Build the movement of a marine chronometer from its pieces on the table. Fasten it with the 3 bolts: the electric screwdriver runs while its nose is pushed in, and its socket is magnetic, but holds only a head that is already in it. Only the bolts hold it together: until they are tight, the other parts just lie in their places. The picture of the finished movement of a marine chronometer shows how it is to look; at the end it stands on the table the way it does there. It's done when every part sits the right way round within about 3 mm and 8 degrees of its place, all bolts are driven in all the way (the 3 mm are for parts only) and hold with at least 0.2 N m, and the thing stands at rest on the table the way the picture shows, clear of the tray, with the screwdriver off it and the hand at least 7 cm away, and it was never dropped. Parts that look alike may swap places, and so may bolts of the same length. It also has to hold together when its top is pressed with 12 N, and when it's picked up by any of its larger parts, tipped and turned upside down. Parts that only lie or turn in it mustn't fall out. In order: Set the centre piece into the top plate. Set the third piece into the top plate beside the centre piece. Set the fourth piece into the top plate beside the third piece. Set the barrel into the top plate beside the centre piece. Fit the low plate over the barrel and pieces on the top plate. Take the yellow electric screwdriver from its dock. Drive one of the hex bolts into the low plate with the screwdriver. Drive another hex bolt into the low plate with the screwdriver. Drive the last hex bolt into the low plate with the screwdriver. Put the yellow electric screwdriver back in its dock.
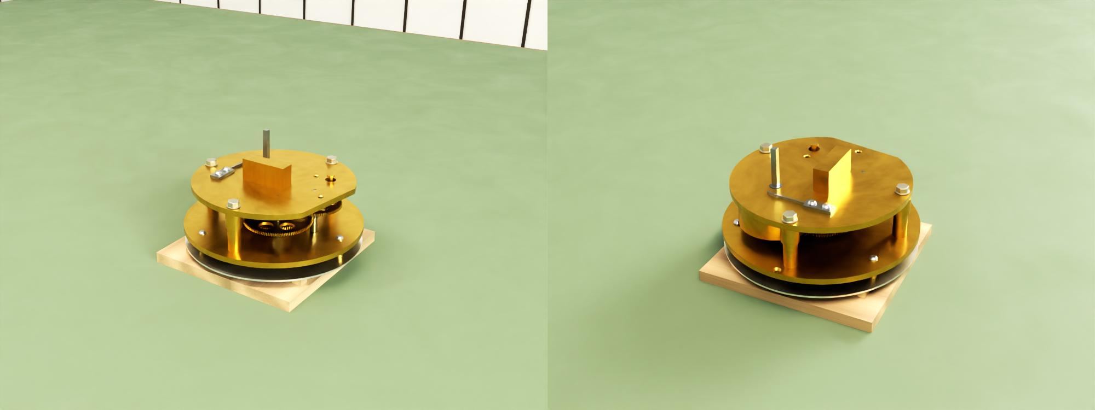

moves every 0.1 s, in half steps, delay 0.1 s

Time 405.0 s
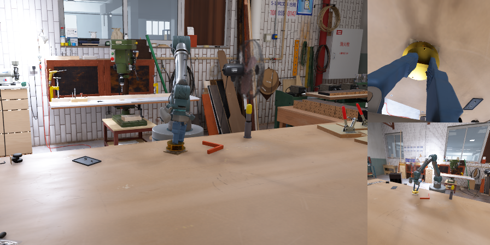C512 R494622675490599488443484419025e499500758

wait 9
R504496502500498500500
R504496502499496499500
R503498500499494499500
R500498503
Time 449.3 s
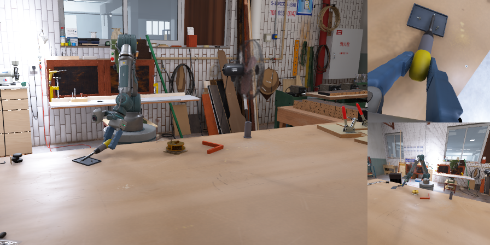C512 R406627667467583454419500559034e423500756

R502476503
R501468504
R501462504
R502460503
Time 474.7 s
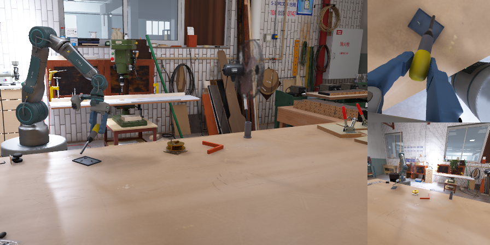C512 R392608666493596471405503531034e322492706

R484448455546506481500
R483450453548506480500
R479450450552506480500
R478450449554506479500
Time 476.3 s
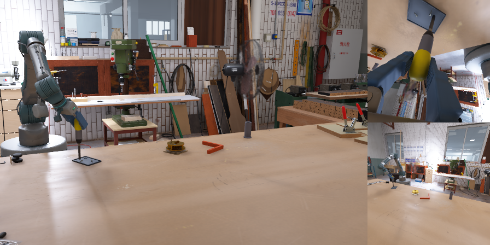C512 R383594641527577558410499543034e322499675

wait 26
R498498501
R500500500
R500504500
R501504502
R501502502
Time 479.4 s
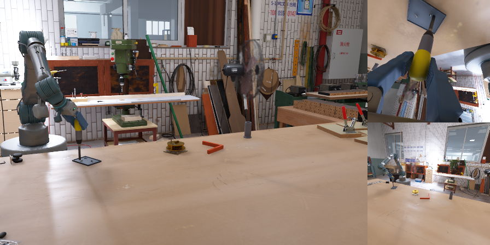C512 R383595641527577558410499543034e322500675

R502500499
R504498498
R504498500
R504496500
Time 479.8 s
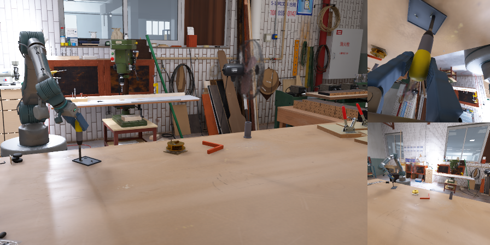C512 R383596641527577558410499543034e323500674

R505496497
R505496497
R504498500
R504498500
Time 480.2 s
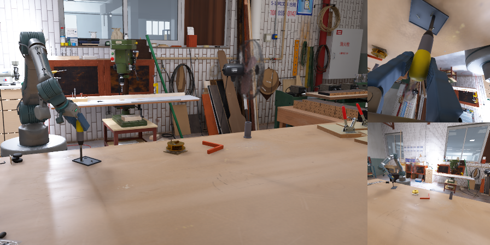C512 R385596640527577558410499543034e323501673

R504496498
R503496496
R501496497
R501496497
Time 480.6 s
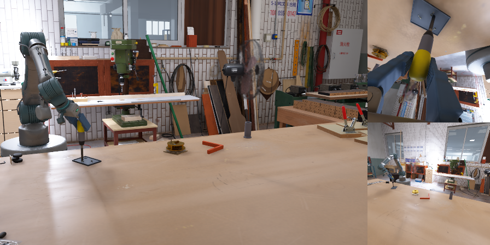C512 R386596640527577558410499543034e324501673

R503496496
hold
R502496499
hold
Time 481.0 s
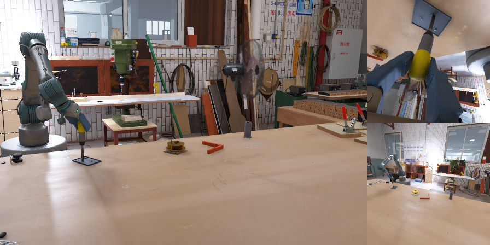C512 R387596639527577558410499543034e325501672

hold
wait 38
R498494501
R498490501
R499480503
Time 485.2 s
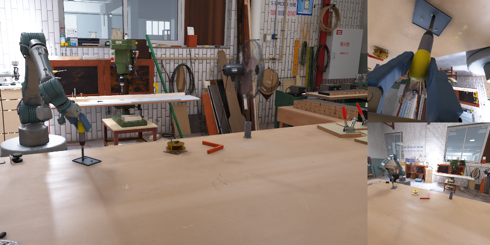C512 R387596639527577558410499543034e325501672

R503474505497500504500
R513474509491504513500
R526480512482508522500
R538494519473512531500
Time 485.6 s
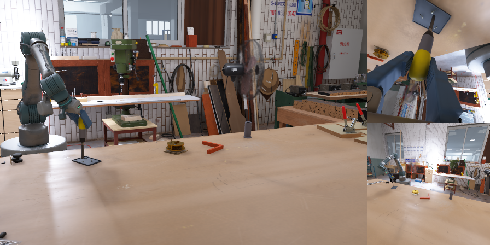C512 R388592640524579556411496544034e324500675

R546512524465514538500
R551528528460518544500
R554538528458520544500
R554542527455520542500
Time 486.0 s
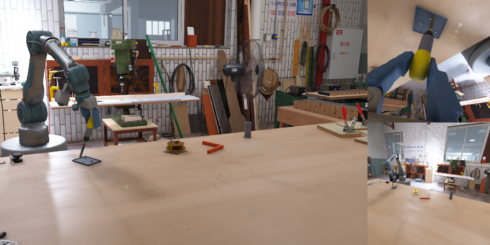C512 R398594644504594533419484556034e330499683

R553546527453520538500
R553550528449522536500
R549552528451522535500
R545556525453518531500
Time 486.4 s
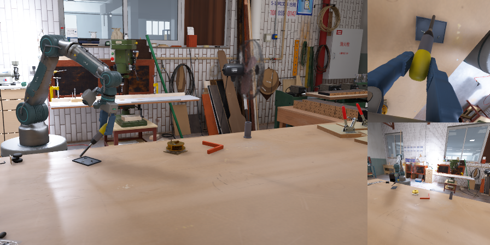C512 R410605650478597500434485573034e346504689

R539556520457516526500
R530556516466512519500
R521550512478508512500
R509538508489504507500
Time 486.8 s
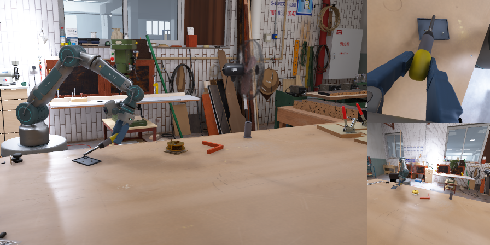C512 R419617654457587475445498584034e366517693

R502526504495502504500
R499514502
R499508502
hold
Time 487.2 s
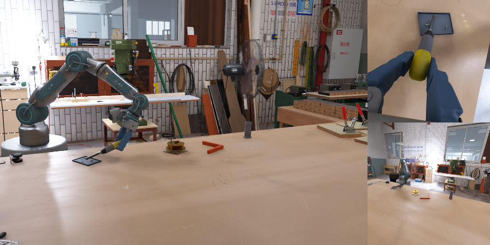C512 R421625655454584471447500585034e371522694

hold
hold
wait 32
R497496501
R496498500
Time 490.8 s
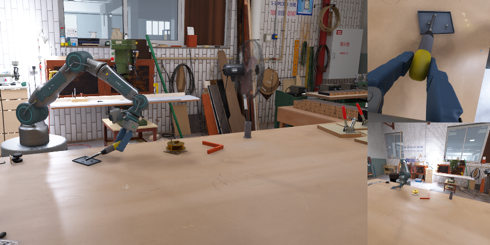C512 R421625655454584471447500585034e372522694

R492500497
R491502499
R491502499
R489500498
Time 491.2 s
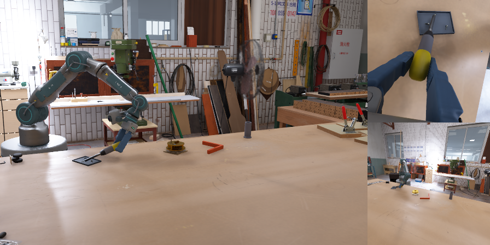C512 R420626655454584471447500585034e371522694

R488498500
R490496501
R491496499
R492496498
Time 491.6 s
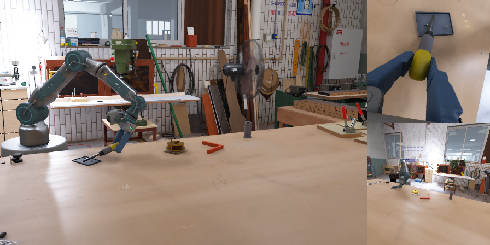C512 R418626654454584471447500585034e371521694

R493498496
R495498497
R495498497
R495496497
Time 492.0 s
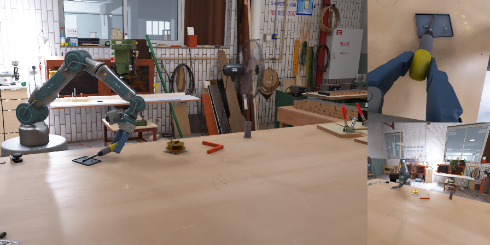C512 R417627653453584471447500585034e370521693

R498496496
R501496498501502498500
R509496489500512500500
R518496476500524500500
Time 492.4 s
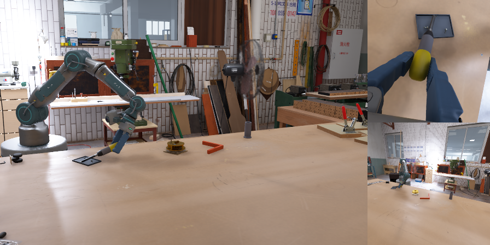C512 R418626653453584472448500586034e370521693

R523496460500534500500
R525496452498542499500
R525496445498544499500
R519496443500546500500
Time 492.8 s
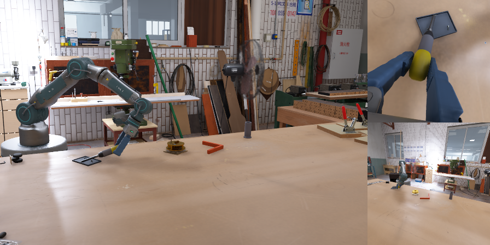C512 R423626644447584486474500596034e376530685

R514496442500546502500
R509498443498544502500
R506498452498536502500
R501498464500526502500
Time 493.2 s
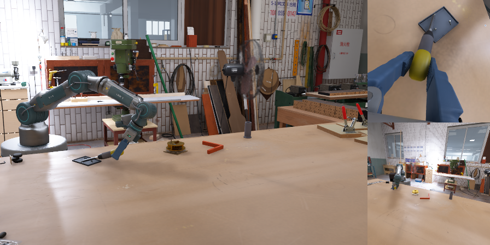C512 R426627631445583504507500600034e380545672

R498498480500516502500
hold
hold
hold
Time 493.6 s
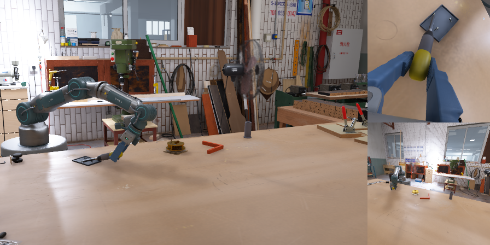C512 R427627627445583510517500599034e381552666

hold
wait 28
R494496501
R492496501
R490498502
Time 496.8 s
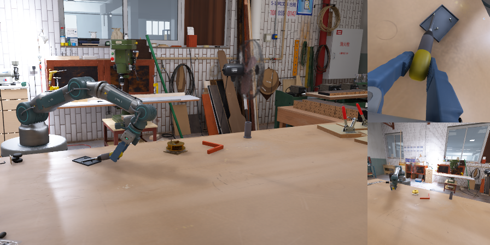C512 R426627627445583510517500599034e381552666

R487498506
R483498509
R482496511
R480498514
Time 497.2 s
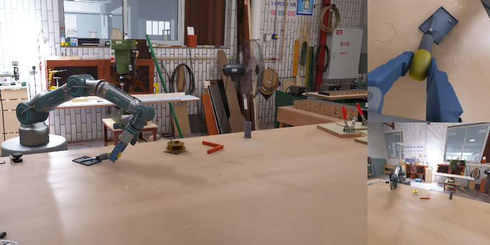C512 R424627628444583509517500599034e380549667

R480498514
R480496514
R481496505500506500500
R481496497500512500500
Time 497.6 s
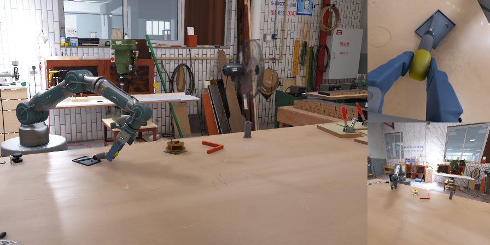C512 R420627631444582509517500599034e378543669

R482496489500516500500
R483494489500514498500
R485494491500508498500
R491496496498504501500
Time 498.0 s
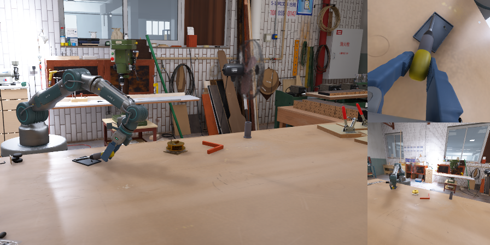C512 R417627629446583515526500596034e375542666

R493498498
R496498499
R494498500
R494500500
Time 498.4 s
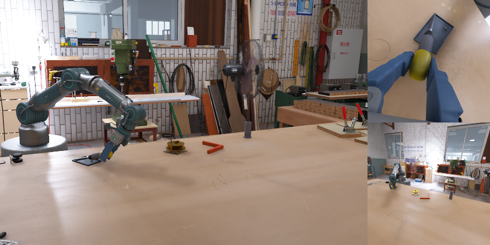C512 R416627629446582516529501596034e375542665

R492500501
R491502499499498498500
R491502499
R491502499
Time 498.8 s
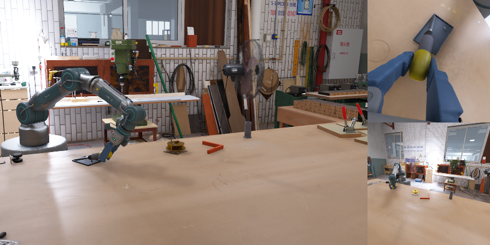C512 R415628629445582516529500596034e375541665

R489502499
hold
hold
hold
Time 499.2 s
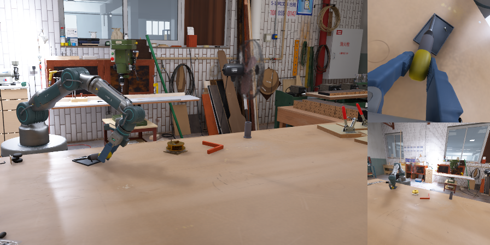C512 R415628629446582516529500596034e374541665

hold
hold
hold
hold
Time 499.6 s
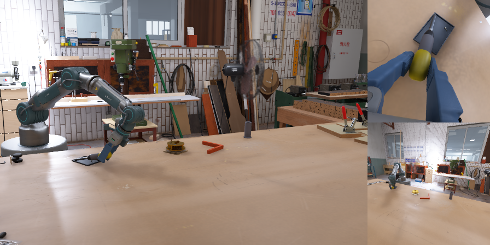C512 R415628629446583516529500596034e374540665

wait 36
R496496499
R497496499
R499494498
R501490497
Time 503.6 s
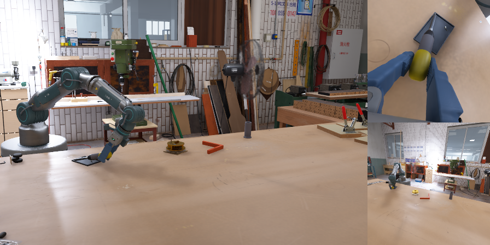C512 R415628628446583516529500596034e374541665

R504484499
R504478501
R504474501
R503474501
